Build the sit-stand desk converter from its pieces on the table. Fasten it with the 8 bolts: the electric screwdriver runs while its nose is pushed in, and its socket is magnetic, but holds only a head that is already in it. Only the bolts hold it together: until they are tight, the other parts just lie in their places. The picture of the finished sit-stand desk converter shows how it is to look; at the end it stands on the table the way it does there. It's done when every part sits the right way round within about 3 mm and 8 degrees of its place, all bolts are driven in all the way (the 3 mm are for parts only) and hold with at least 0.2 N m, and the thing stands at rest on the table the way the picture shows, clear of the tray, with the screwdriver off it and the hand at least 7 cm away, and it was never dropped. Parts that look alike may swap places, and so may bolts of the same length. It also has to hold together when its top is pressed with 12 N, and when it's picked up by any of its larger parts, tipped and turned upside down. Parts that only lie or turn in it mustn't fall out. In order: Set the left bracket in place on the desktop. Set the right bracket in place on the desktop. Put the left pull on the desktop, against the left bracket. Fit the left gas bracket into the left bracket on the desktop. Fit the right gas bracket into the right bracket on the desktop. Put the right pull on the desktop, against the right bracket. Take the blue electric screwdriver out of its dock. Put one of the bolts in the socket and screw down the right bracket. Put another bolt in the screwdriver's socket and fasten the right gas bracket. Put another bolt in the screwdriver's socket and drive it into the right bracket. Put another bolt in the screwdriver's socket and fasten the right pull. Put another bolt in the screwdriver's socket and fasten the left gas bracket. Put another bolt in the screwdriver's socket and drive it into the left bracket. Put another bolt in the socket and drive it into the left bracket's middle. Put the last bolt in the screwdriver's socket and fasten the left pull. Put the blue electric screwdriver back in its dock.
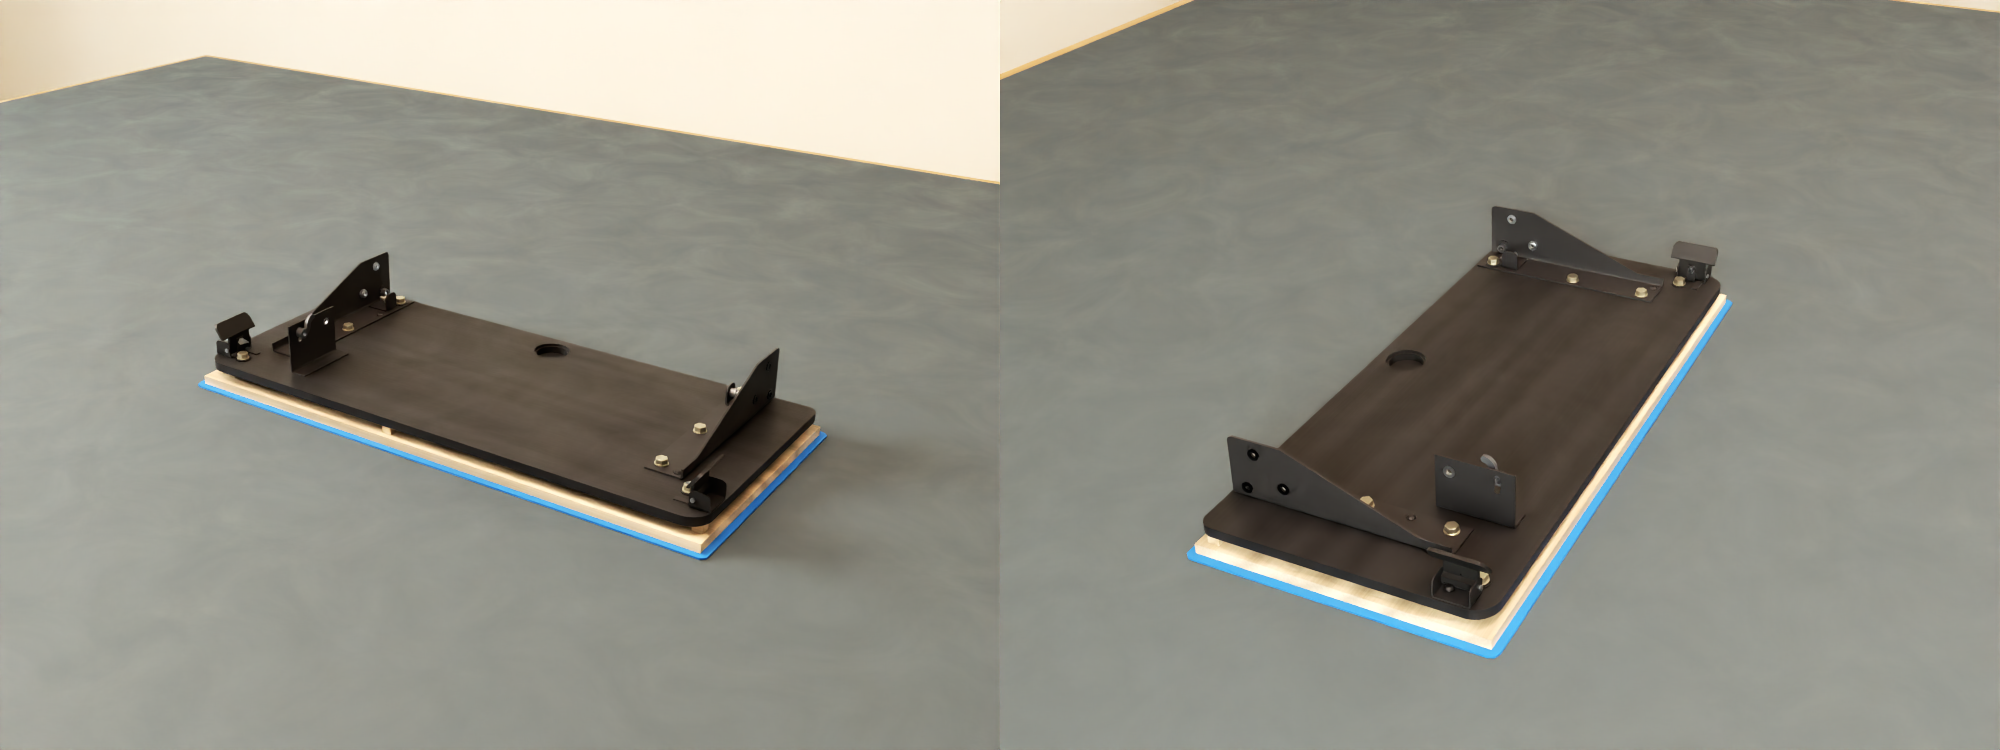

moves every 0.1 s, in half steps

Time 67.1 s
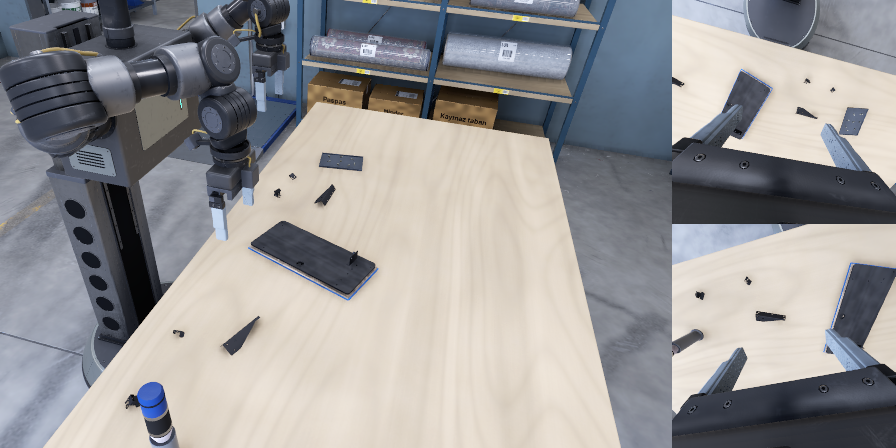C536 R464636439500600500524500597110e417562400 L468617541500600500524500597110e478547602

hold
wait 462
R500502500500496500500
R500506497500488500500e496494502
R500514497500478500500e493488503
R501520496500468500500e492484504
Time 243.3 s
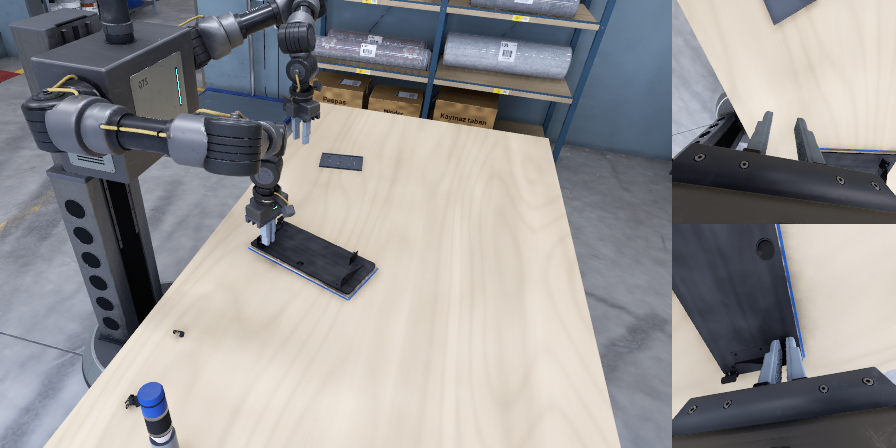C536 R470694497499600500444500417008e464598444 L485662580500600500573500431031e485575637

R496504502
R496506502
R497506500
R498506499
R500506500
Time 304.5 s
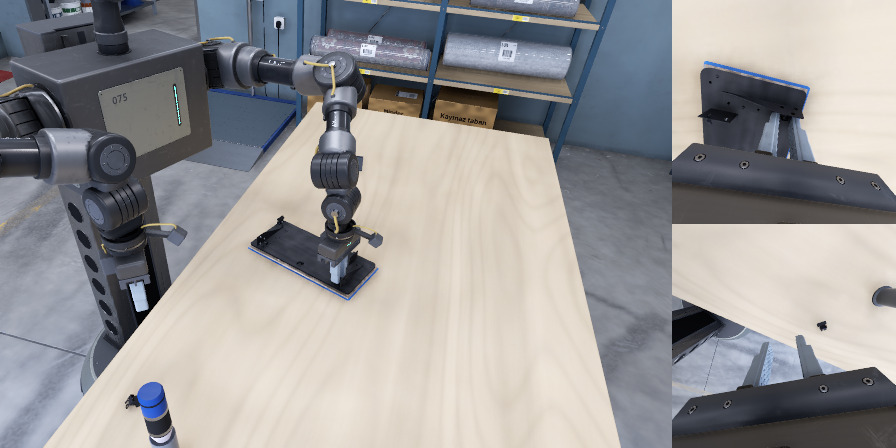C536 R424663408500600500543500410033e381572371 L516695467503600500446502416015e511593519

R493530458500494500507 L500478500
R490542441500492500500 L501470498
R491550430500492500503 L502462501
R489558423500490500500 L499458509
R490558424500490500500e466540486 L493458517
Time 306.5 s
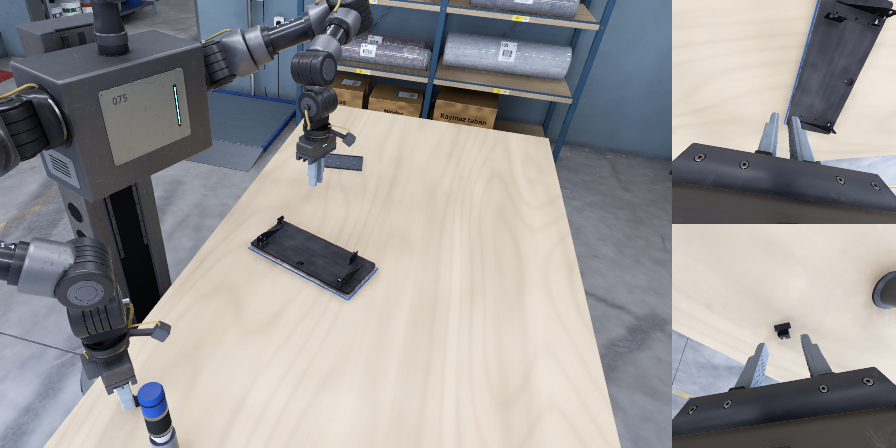C536 R420694381500600500554500416046e371595364 L499662521501600499446500416015e515567574

hold
hold
hold
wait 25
R500500500500498500494
R500504500
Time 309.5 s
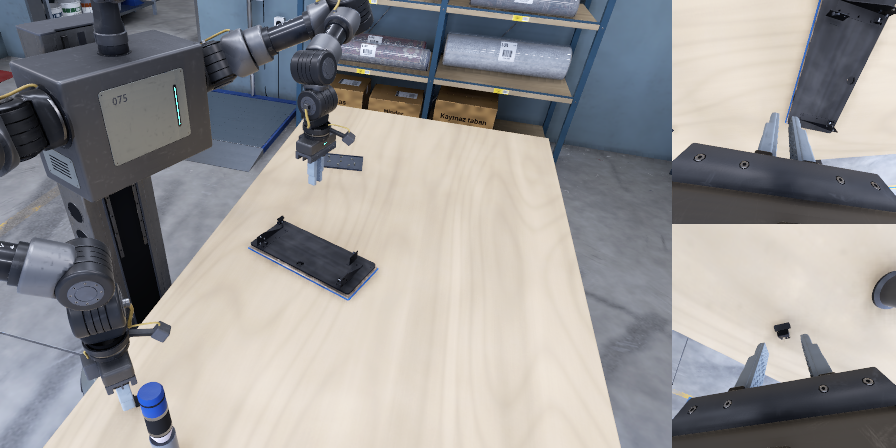C536 R421694381500600500555500416046e371595364 L499662522501600500446500416015e515567575

R500510500500500500484
R498516499
R498520499500500500497
R498522499
R500520500
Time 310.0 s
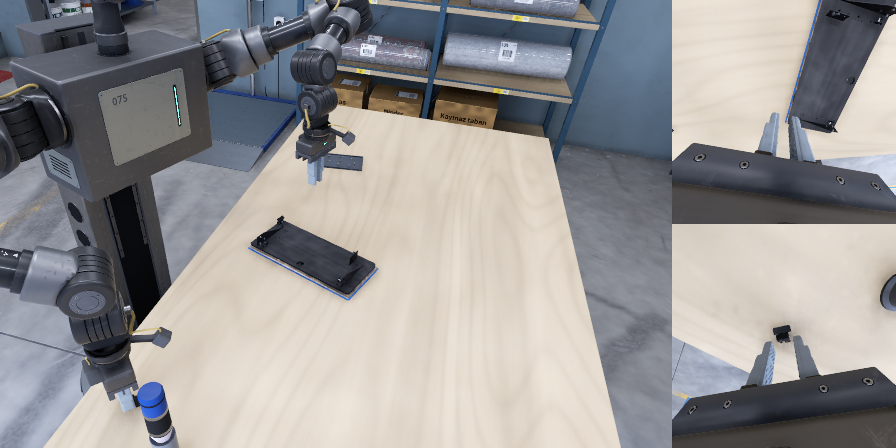C536 R420698381500600500555500416027e371597364 L499662522501600500446500416015e515567575

R500514500
R500508500
R500504500
hold
R500500500500500500473
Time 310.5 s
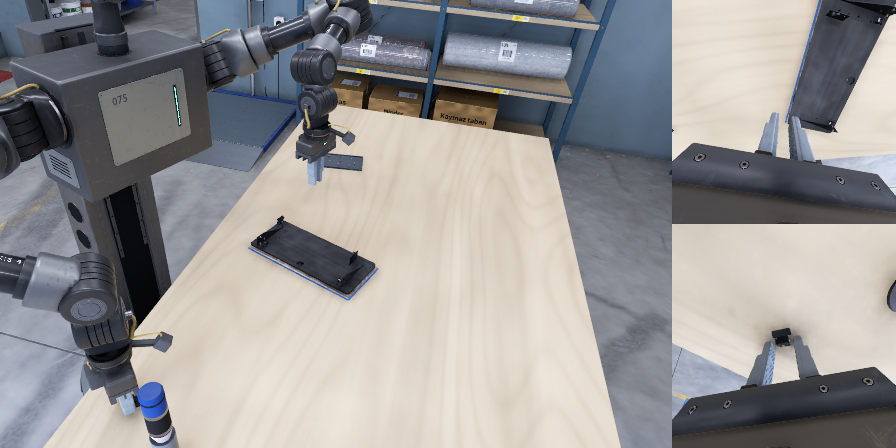C536 R420700381500600500555500416027e372599364 L499662522501600500446500416015e515567575

hold
hold
hold
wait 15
R499498502 L497500498499498502500
R499494502 L493500490495492504500
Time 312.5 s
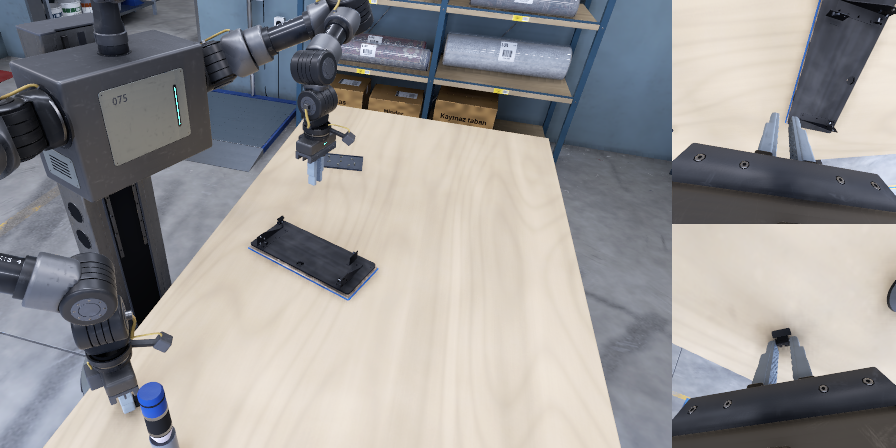C536 R420700381500600500555500416017e372599364 L499662522500600500446500416015e515567575

R500486500 L484498478493482507503
R500478500 L472496463489472512500
R500470500 L462496446484460518506
R500462500 L453496429478446524500e508518496
R502456501501500498500 L445496419476438530504
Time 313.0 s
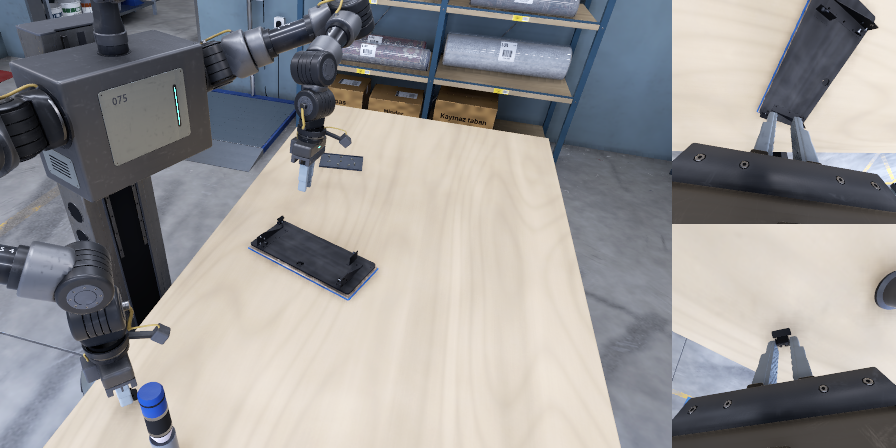C536 R420694381500600500555500416017e370595364 L491661510490599486474484405021e517570574

R504456508504500498500 L440494415477436535500
R509460521509498494500 L441492411481436540504
R519464538518494488500 L440490408483436544500e513540482
R528472560527490480500 L440490408485438548503
R536478580534486473500 L441490411485440551500
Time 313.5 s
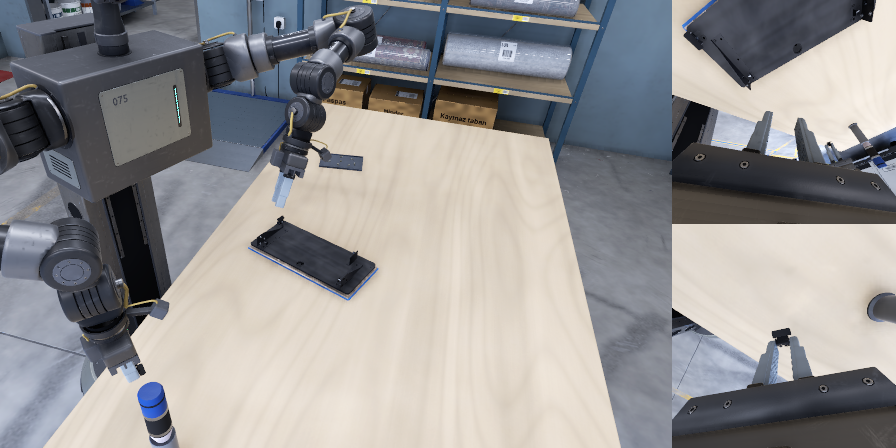C536 R423685386506599509557504418017e365592363 L478660490474589463530471409032e520579569

R546480597542484466500 L440490412489442553504e514556473
R551482608548484461500 L442492416490448555500
R551482611550484457500e464546496 L446494422493456551500
R549482609549486456500 L453500432494464543500
R550480612548486453500 L459508441495474531500
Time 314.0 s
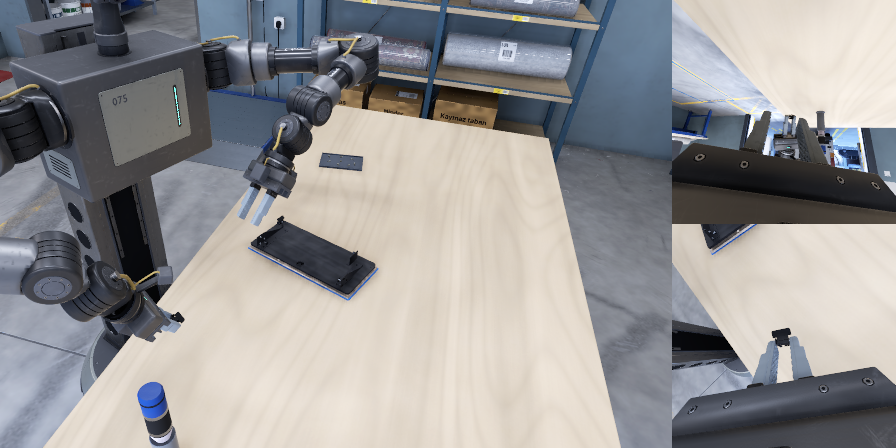C536 R435680412531583547571513430017e357602362 L463658468459570441576490436036e523594560

R548478611547488452500 L468518452498484520500
R548476608545490451500e505570503 L474522461499492512505e498532459
R546476604545492451500 L481522472
R542478596543494454500 L486518482
R536480580535496461500 L491512489497500500497
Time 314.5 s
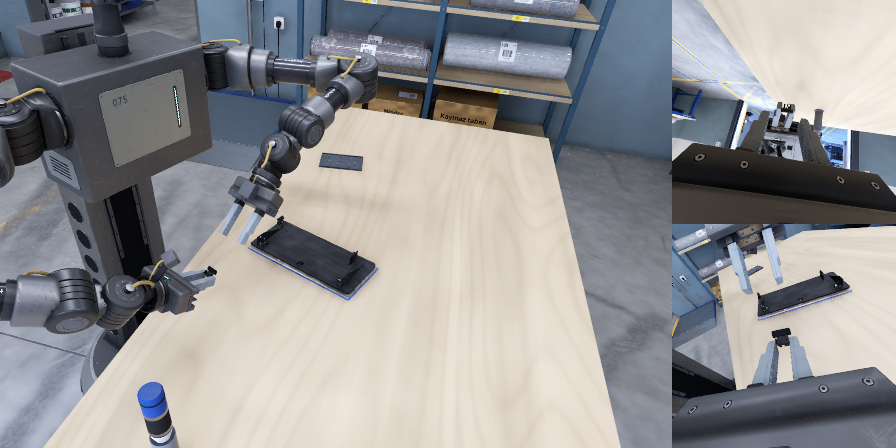C536 R447674440550541576582507443017e359620364 L456662458457564436583500445041e522602551

R528486560527498470500 L495506494
R518490543518498478500 L497502498500500500500
R509494526509500487500 L500500500
L500500500
R500500503
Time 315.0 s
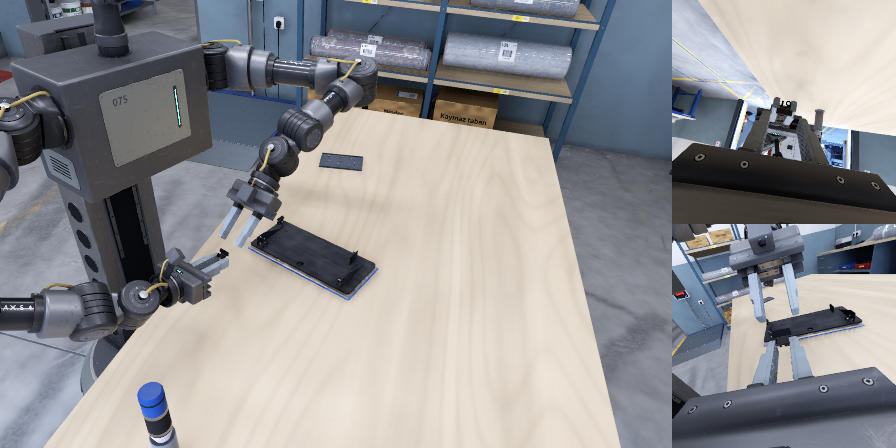C536 R452671452555516582583500445017e364631366 L455663457457563435583500445038e522603550

R502500501
hold
hold
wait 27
L500502497
L496506495
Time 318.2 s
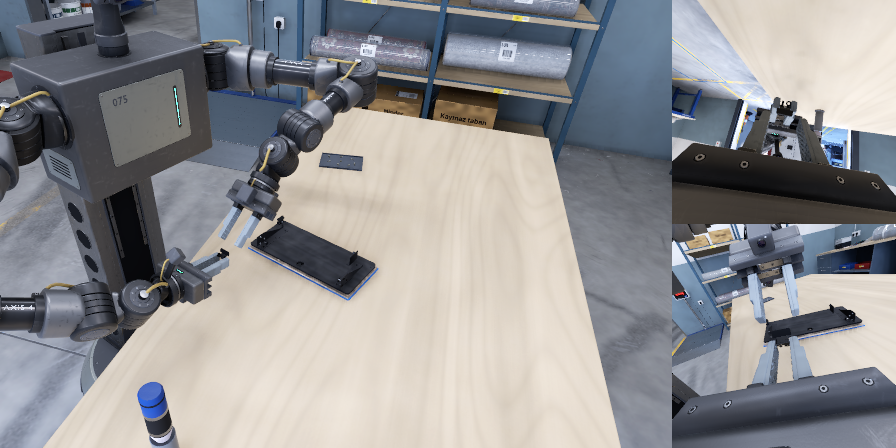C536 R452671452555516582583500445017e364631366 L455664456457563435583500445038e522603549

L493510490499500502500
L489514485
L490516483
L492514484497498500500
L493510490
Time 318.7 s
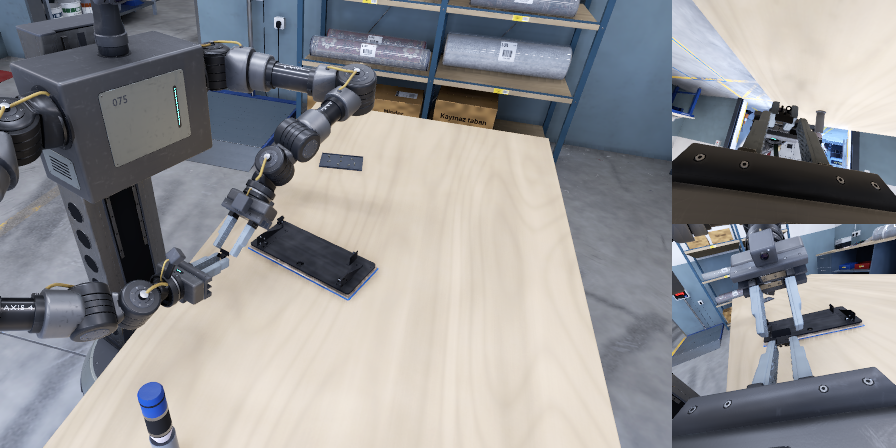C536 R452672452555516582583500445017e364631366 L453667453457562434584500445038e521607546

L495506494
hold
hold
L500500500500500500462
hold
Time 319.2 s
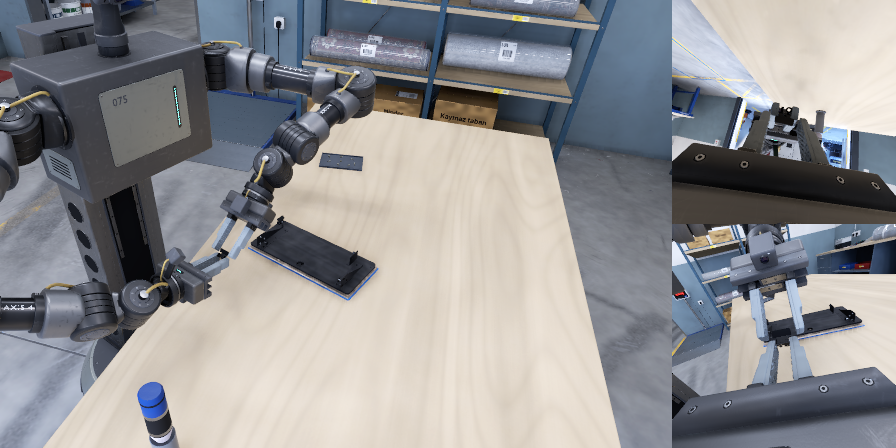C536 R452671452555516582583500445017e364631366 L452668452457562434584500445032e521608545

hold
hold
hold
R500500500502500501500
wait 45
R500500500500500500515
R500500500500500500509
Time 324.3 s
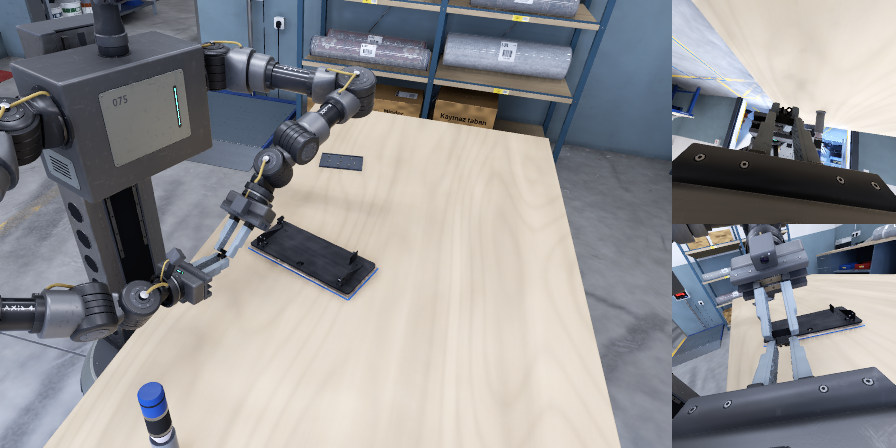C536 R452672452555516582583500445017e364631366 L452668452457562434584500445024e521608545

hold
hold
R498500499
R495498497
R491498491
R486496482 L500498503
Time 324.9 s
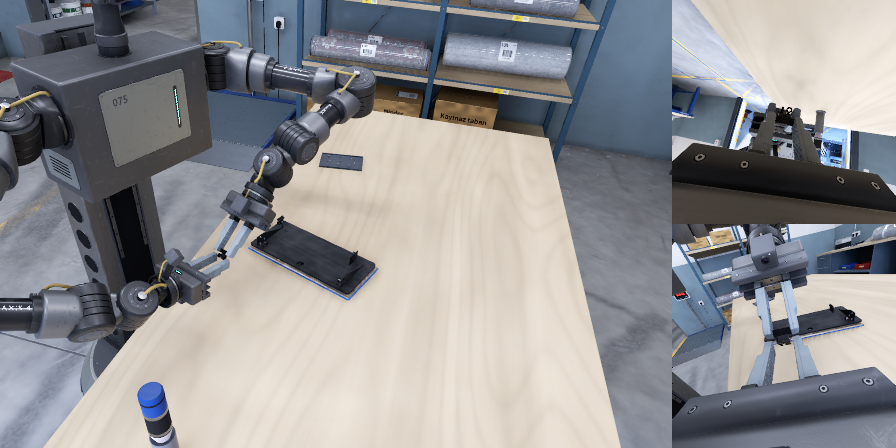C536 R451671451555516582583500445026e363630366 L452668452457562434584500445024e521608545

R481494472e476478495 L504494505
R477492464496500502500 L507490510
R475492460490500507500 L514490515504498501500
R469494458481500513500 L526492521510494503500
R470492456472500519500 L542494523515488506500e504464525
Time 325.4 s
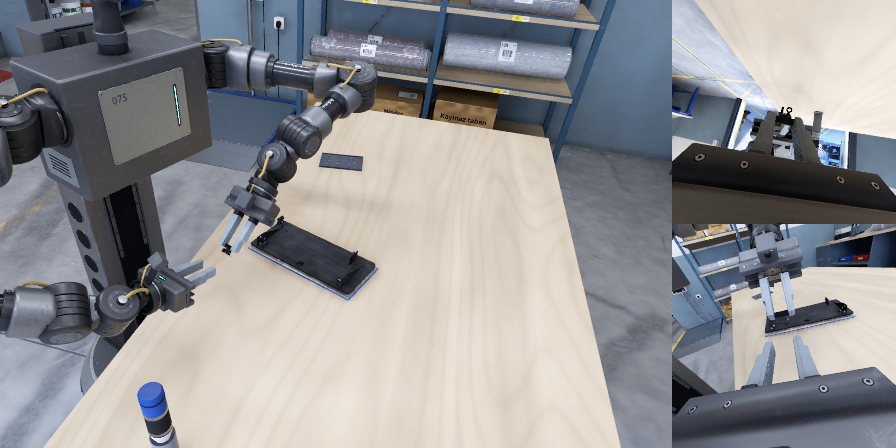C536 R445670442554524581583500444026e354622364 L455666455458563435585502447024e522605548

R470492456463498525500e477430491 L559500525524482507500
R472492457456498530500 L572508527532474511500
R470494456451500534500 L583518528539468511500
R471488452448500534500 L592514526542464510500
R468492452447500536500 L592518529542460510500
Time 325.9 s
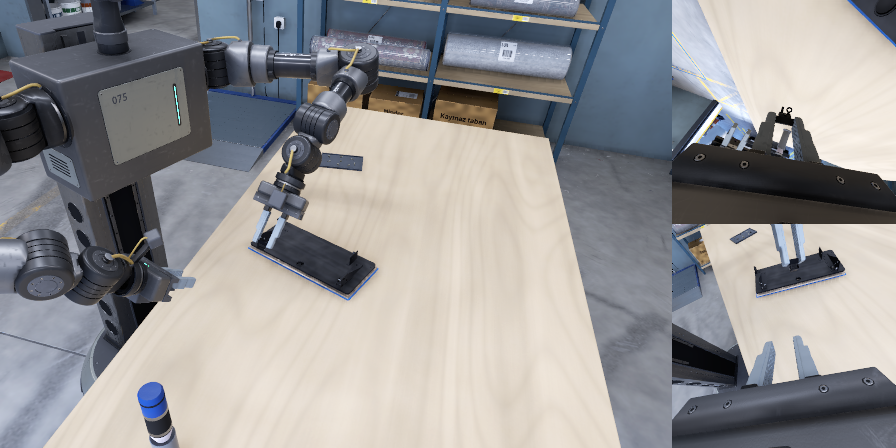C536 R437668430542565563583500444026e352604362 L474668462465577446593523472024e522596554

R468490452447498536500e555416502 L594518530543458509500e496462499
R467488449447498536500 L597520533543456506500
R467486449447500536500 L598520531539454504500
R466484451447500536500 L595522529538454502500
R468484452451500534500 L593520528537452500500e493478473
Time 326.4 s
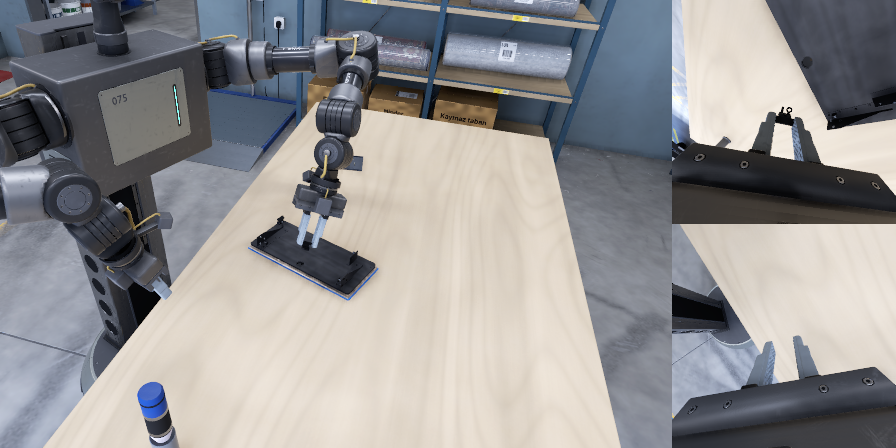C536 R430665418520593531583500444026e367584365 L496673469476590463594531515024e521589553

R473486459459500530500 L596518527537452497500
R479488468466500523500e562446530 L596516527533452495500
R484492478477500515500 L597518530532450493500
R489496487486500509500 L594518530530450492500
R496498495 L586520527527454490500
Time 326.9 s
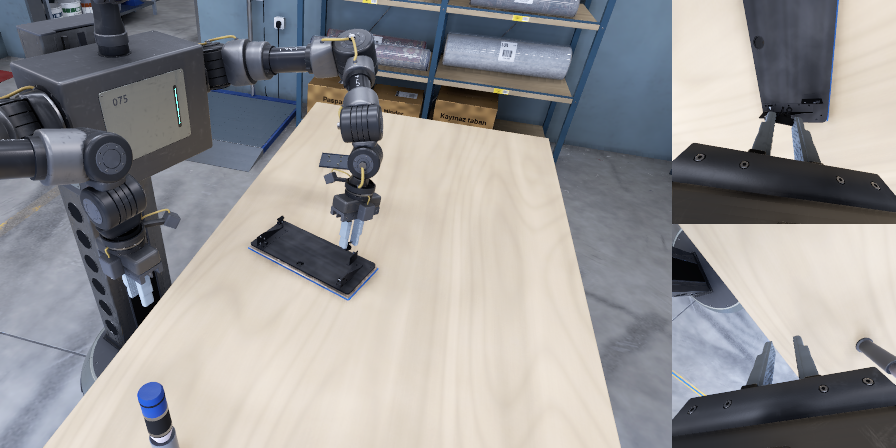C536 R424662410501600502583500444026e380573371 L521677477490598485577518561024e519587544

L575524522523460489500e489506453
L559532518517468490500
L542538513513478492500
L526544509509488494500
L512542504502494497500
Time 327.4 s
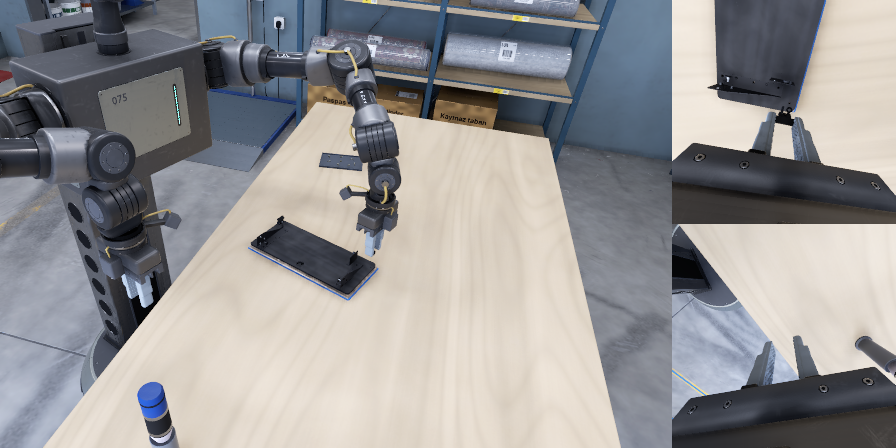C536 R424662409500600500583500444026e381572371 L537686482499600500556500583024e517591535

L503538502
L502528501
L500518500e501522498
L500512500
L500506500
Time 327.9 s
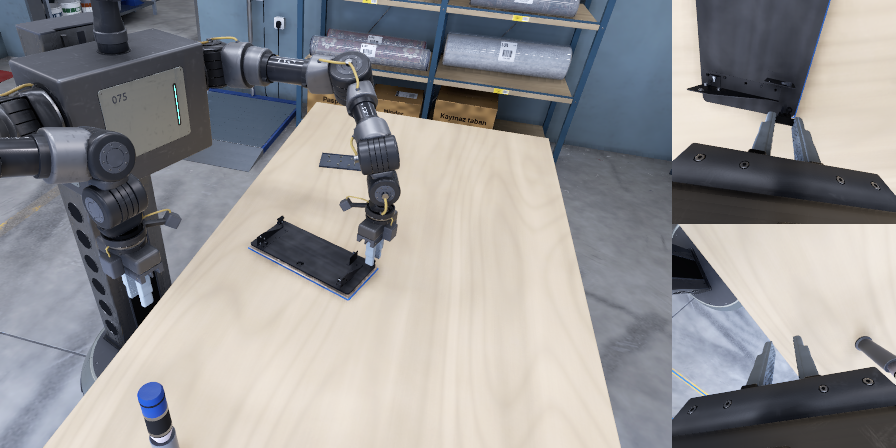C536 R424662409500600500583500444026e381572371 L538693482500600500555500583024e518597534

hold
hold
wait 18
L500502500
hold
L498504499
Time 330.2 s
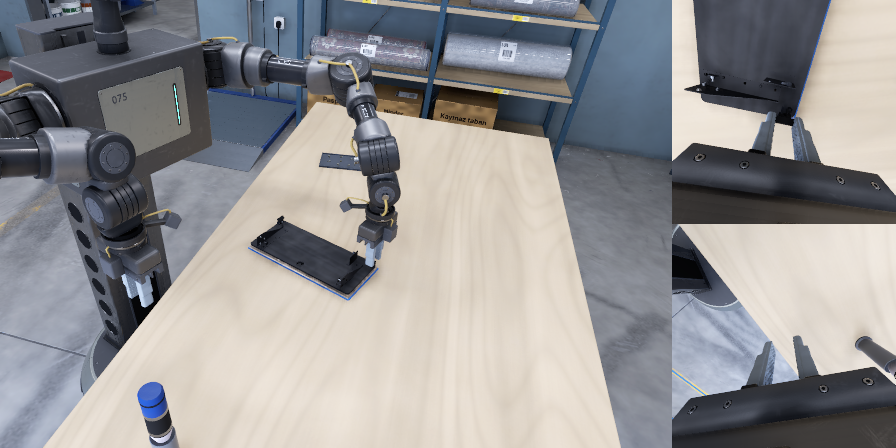C536 R424662409500600500583500444026e381572371 L538693482500600500555500583024e518597534

L498506499
L500506500
L500506500
L500506500
hold
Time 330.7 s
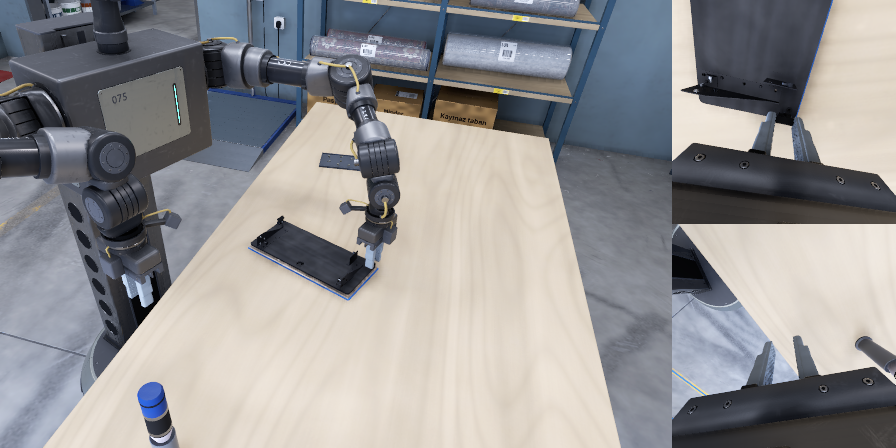C536 R424662409500600500583500444026e381572371 L538695482500600500555500583024e518599534

L500504500
hold
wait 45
L500500500
L500500500500500500515
L500498500500500500510
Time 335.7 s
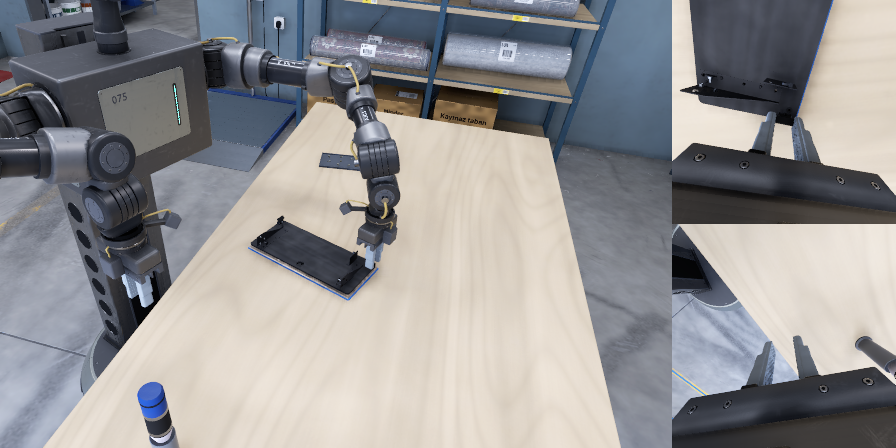C536 R424662409500600500583500444026e381572371 L538695482500600500555500583029e518599534

hold
hold
hold
hold
R500500500500500500504
R502498494500504500500 L500498500
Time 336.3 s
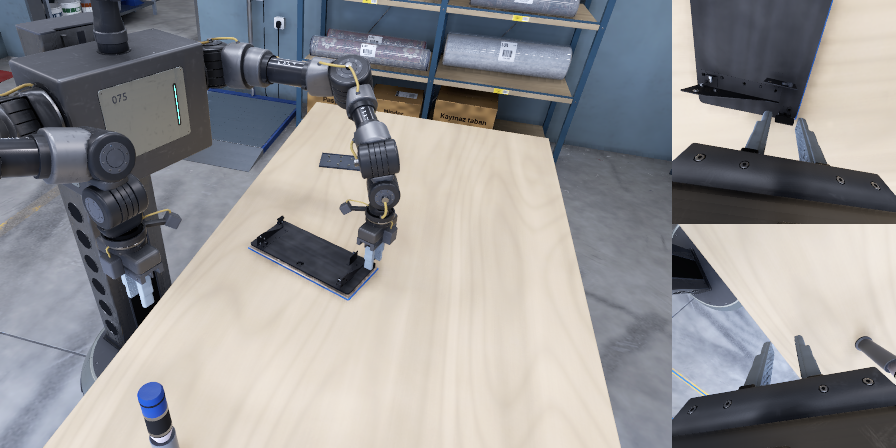C536 R424662409500600500583500444030e381572371 L538695482500600500555500583034e518599534

R504494488500512500500e494488505 L500492500
R509490477500522500500 L500484500
R516484467500532500503 L499476502
R522478452500546500500 L499468502
R525474441500554500504e485484504 L500464500
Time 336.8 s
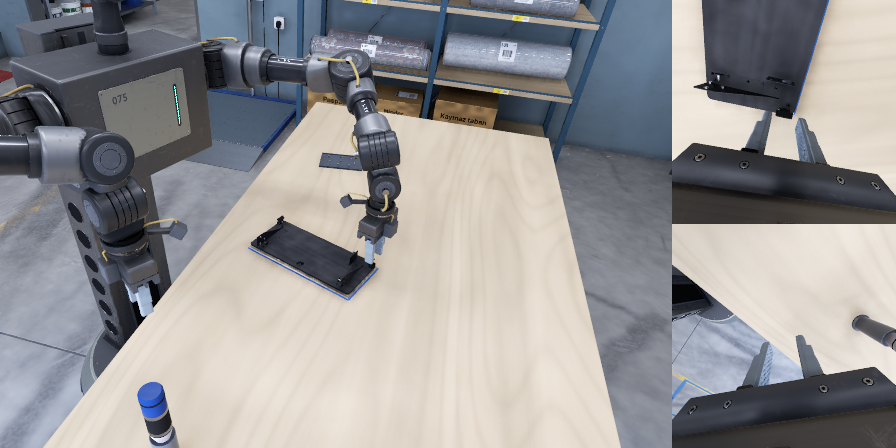C536 R428658401500600501564501423037e378570371 L538689482500600500555500583034e518596535

R527470435500558500500 L499464502502506501500
R529468435499560502504e494480508 L494466505502512501500
R529468435499562502500e501472513 L489468512500524500500
R528470437498562499504 L486474517500534500500
R529468435498562499500 L482478522500544500500
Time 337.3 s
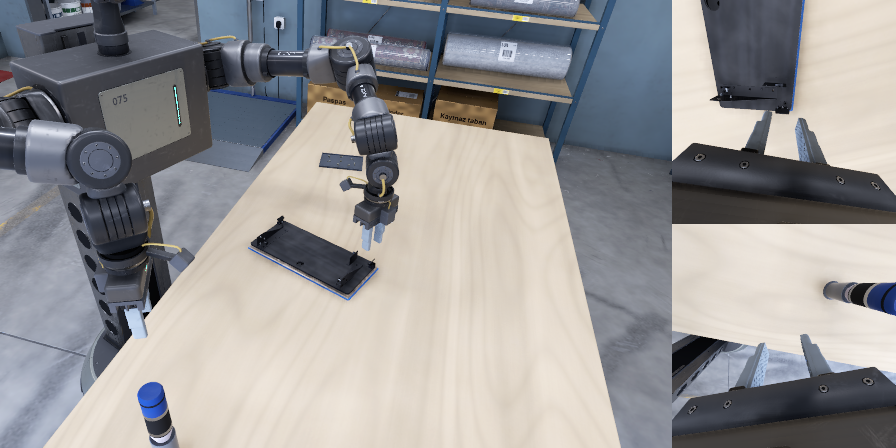C536 R435650384500600501514501401045e377565373 L535681485500600500570500571034e518589538

R528470434498560499504e514488508 L476484522500552500500
R529470432500560500500 L475484524500558500500
R529470435499560502504e524486515 L474486526500560500500
R528470434499562502500 L475486529500560500500
R531468433497562500504 L473486527502560501500e498472523
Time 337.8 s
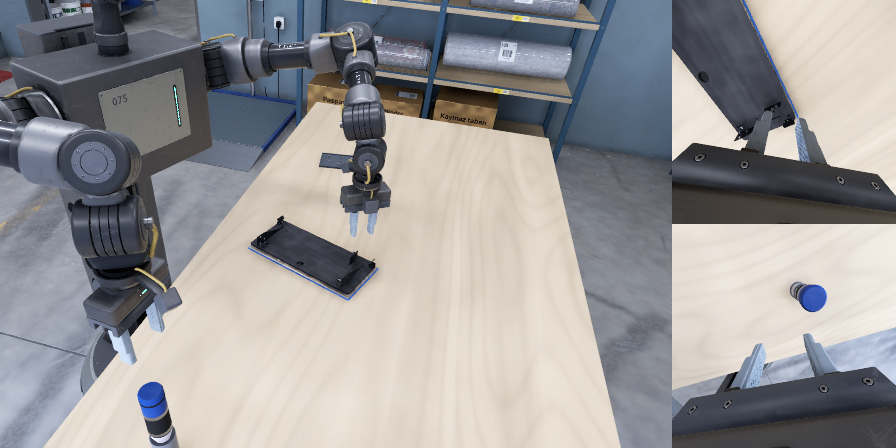C536 R443642367500600501461501408057e382562376 L529677491501600500596500527034e519583546

R528472437498558499500e538486520 L474486526502560501500
R525480441498554499500 L473486525502560501500
R521490451498546499500 L471486526500560500500
R515504462499536502500 L473486527500560500500
R510516475499522502500 L473486527500560500500e495476524
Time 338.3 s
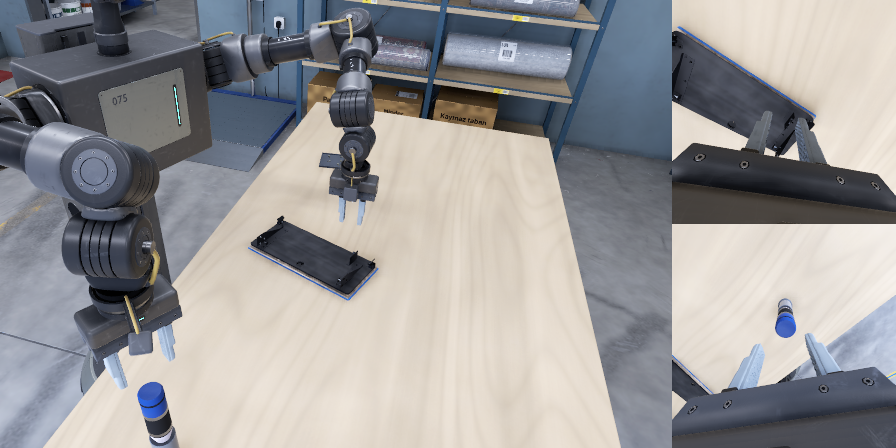C536 R448640354500600501427500432057e391562380 L522674498501600500596499473034e518577552

R505522486498512499505 L475486529502560501500
R502520494 L475486529502560501500
R500514497 L473486527500560500500
R500508500500500500497 L474486526500560500500e503500530
L476488527500558500500
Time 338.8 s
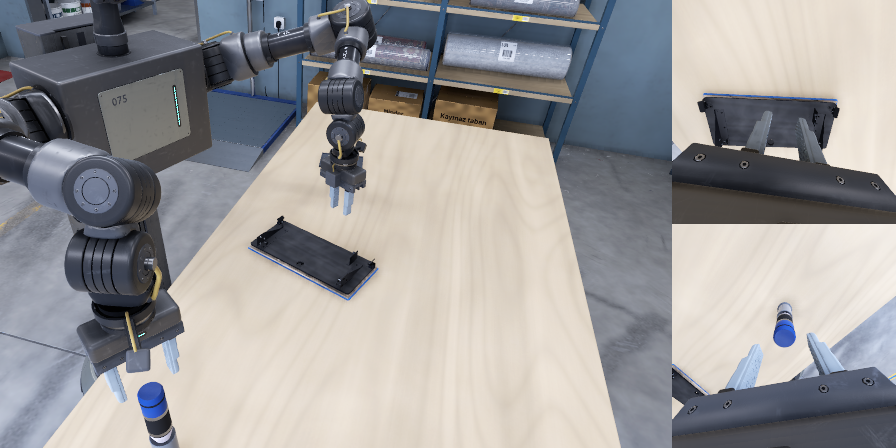C536 R449644353501600500425501434059e392565379 L515670505501600500569499427034e518573559

L474488526500560503500
L474486526502560501500
L473486525500560500500
L474486526500560500500e494480523
L473486527500560500500
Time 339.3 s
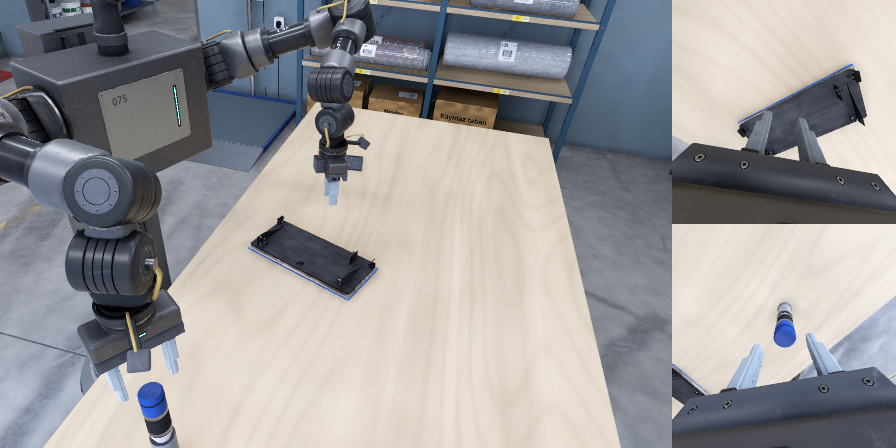C536 R449643353501600500425501434059e393565379 L509667511501600500521500402034e517570565

L473486527500560500500
L473486527500560500500
L476488527502560501500
L476488527502558501500
L475488524500554500500e493484520
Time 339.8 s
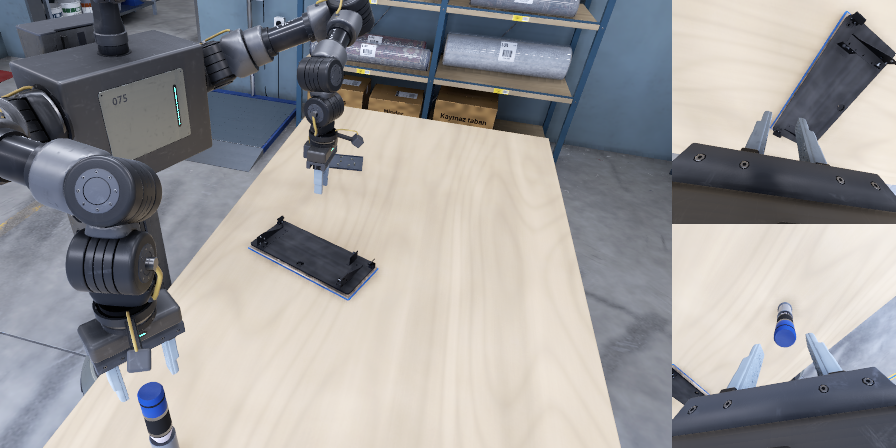C536 R449644353501600500425501434059e393565378 L503664518501600500474500404034e516567571

L479488522500548500500
L483490517500540500500
L488494513502526501500
L493496507500516500500
L498498503500508500500
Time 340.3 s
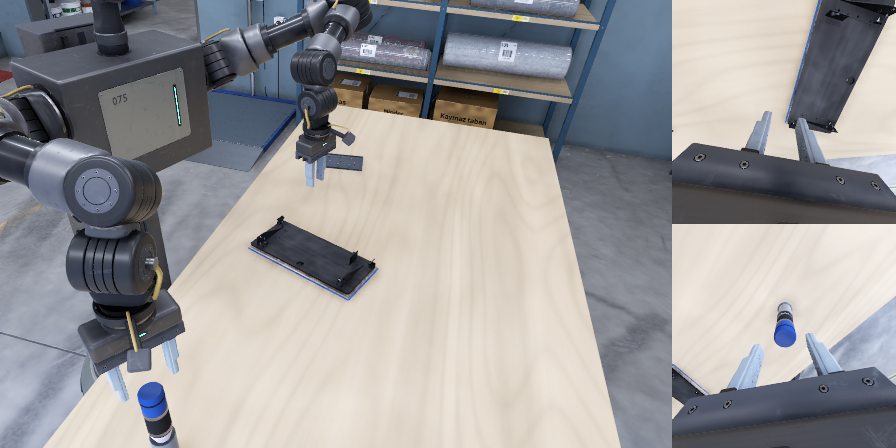C536 R449644353501600500425501434059e393565378 L499662522501600500445500417034e514565574

hold
hold
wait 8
R500500500500500500503
R500508500
R499518502500500500496
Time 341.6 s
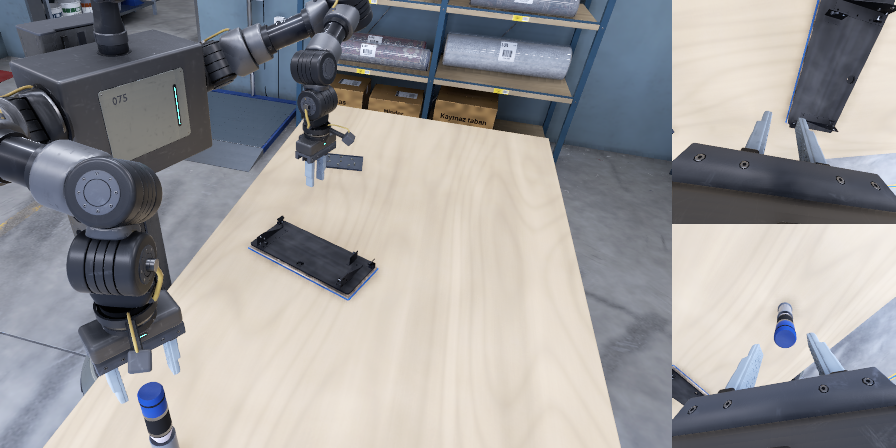C536 R449644353501600500425501434062e393565378 L499662522501600500445500417034e514565574

R499534502
R498548499500500500489
R500556497e500524490
R500558500500500500497
R500554500
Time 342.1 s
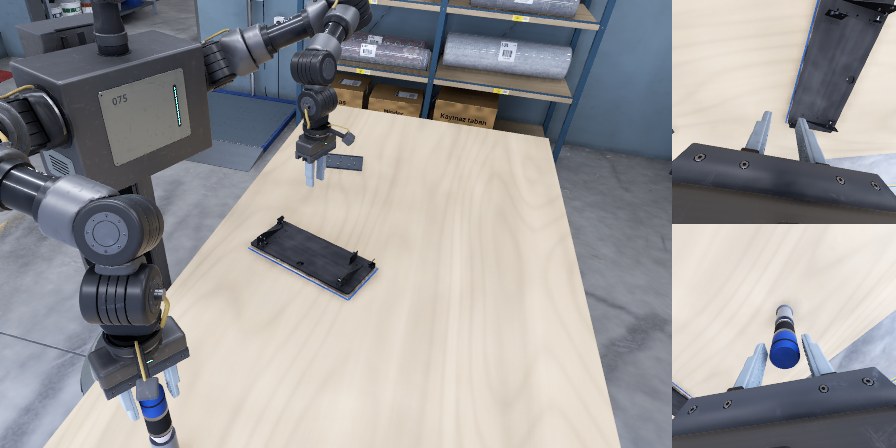C536 R449657353500600500425500434048e393571376 L499662522501600500445500417034e514565574

R500546500
R498538499
R498530499
R500522500
R500514500500500500503
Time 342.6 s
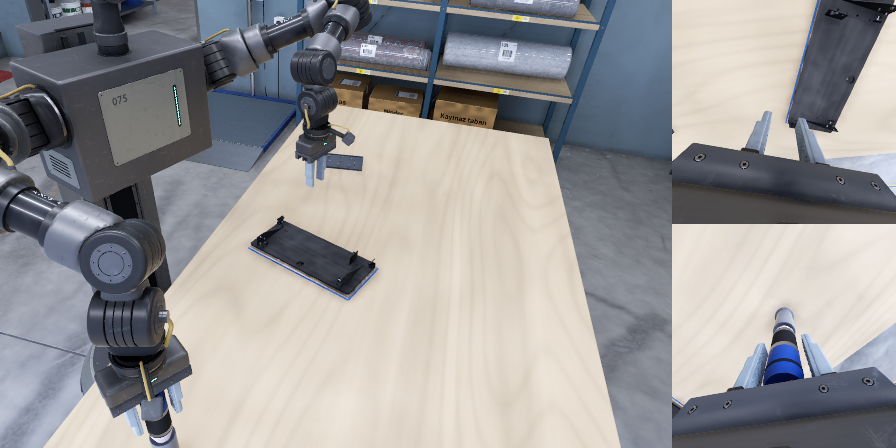C536 R449666353500600500425500434048e393577374 L499662522501600500445500417034e514565574

R500508500
hold
R500500500500500500497
R500498500500500500460
R499498502500500500460
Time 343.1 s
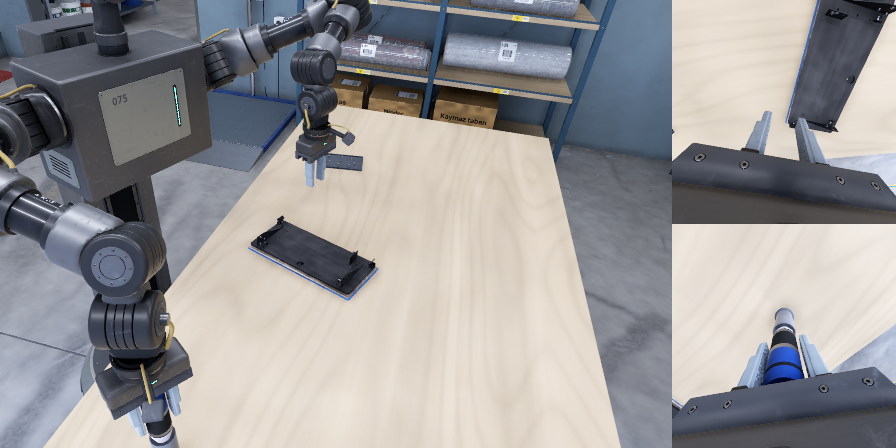C536 R449666353500600500425500434036e393577374 L499662522501600500445500417034e514565574

R499498502500500500460
R499500502500500500490
R499500502500500500490
R500500500500500500490 L499500502
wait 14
R500498500
R500494500
R500488500
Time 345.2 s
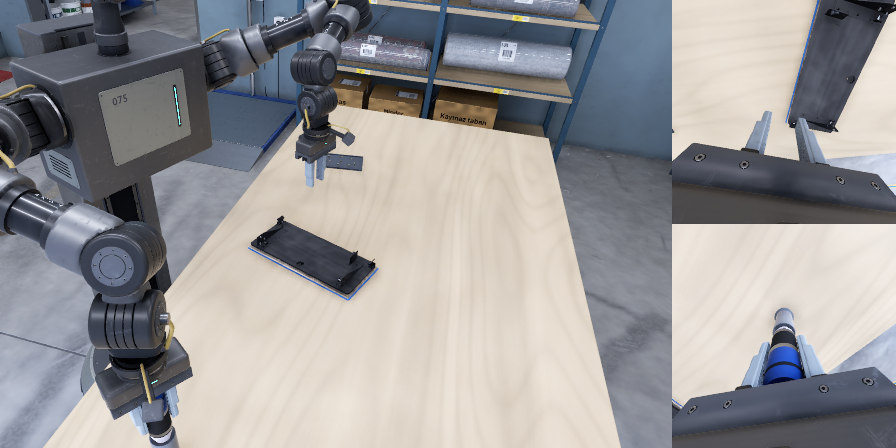C536 R448666352500600500425500434035e393577374 L499662522501600500445500417034e514565574

R499478502
R499464502
R499448502
R499436502
R500428500
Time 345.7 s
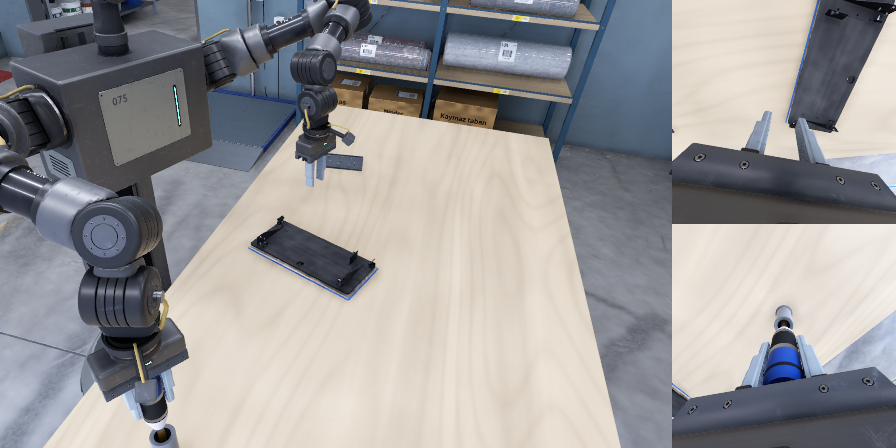C536 R448655352500600500425500434035e392572375 L499662522501600500445500417034e514565574

R500420500
R500416500
R500422503
R500432503
R500448503
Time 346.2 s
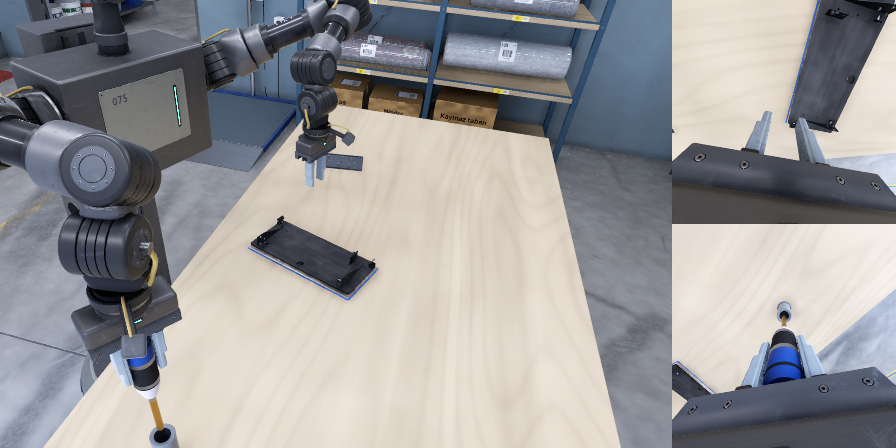C536 R448636353500600500425500434035e393562380 L499662522501600500445500417034e514565574

R500464500
R500480500
R498490499
hold
hold
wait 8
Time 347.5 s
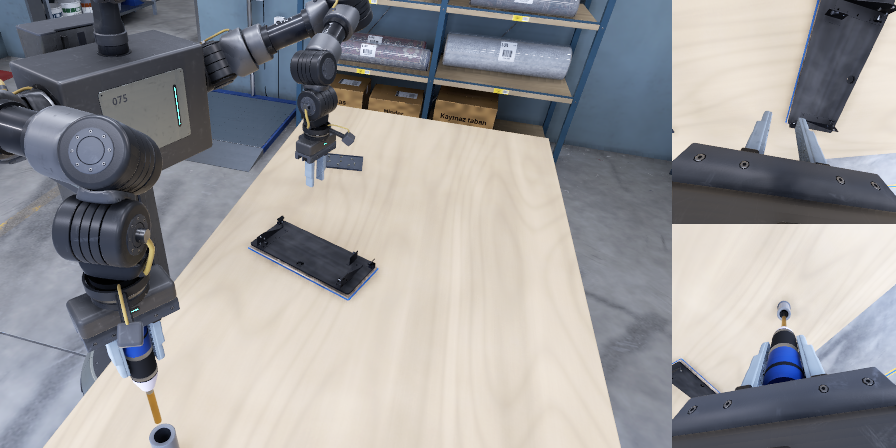C536 R448633352500600500425500434035e394560382 L499662522501600500445500417034e514565574

R503496502 L499500502 B500500505
R516496509500498500500 L499500512500498500500 B500500515
R536496518500494500500 L500500527500494500500 B500500529
R557496531500490500500 L500500544499490502500 B500500541
R566496538499488502500 L499502553499488502500 B500500552
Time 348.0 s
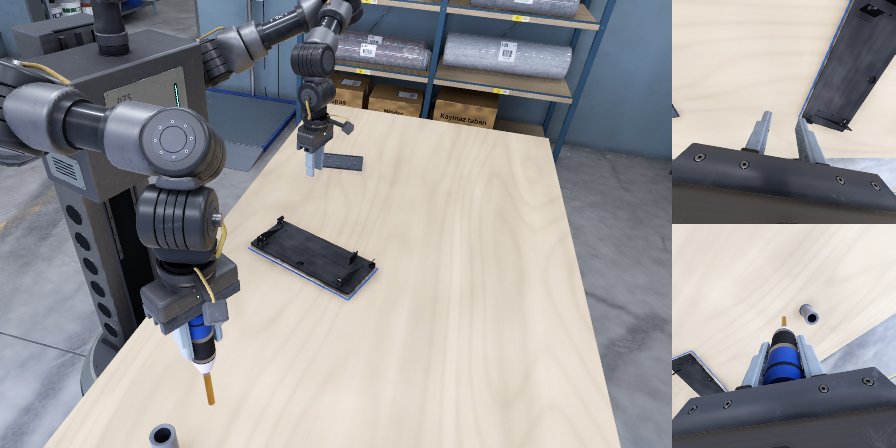C536 R471633364500600501434501425035e410560387 L497662538500600500457500410034e509565589

R564496541497488500500 L494502553500488500500 B500500563
R554496538498490499500e549502545 L491500543500490500500 B500500570
R542496535501492498500 L487498535500492500500 B500500575
R531496529500492500500 L487498528500494500500e486498527 B500500579
R522496524 L489498522500494500500 B500500581
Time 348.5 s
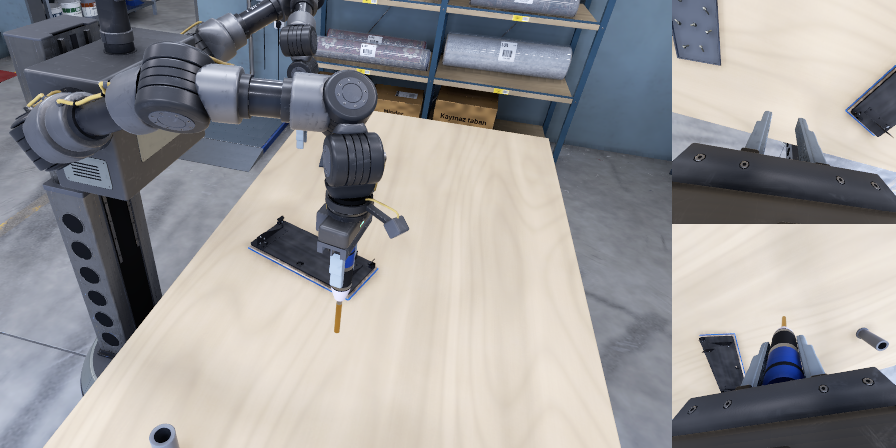C536 R519633405500600500464500407035e453562413 L484662578500600500489500401034e483567630

R513498517498496499500 L495500514 B500500580
R501498506 L497500505 B500500576
R491496489501502498500 L500498493501502498500 B500500570
R486496475 L506498485501504498500 B500500563
R481498464500506500500 L514498478502506501500 B500500554
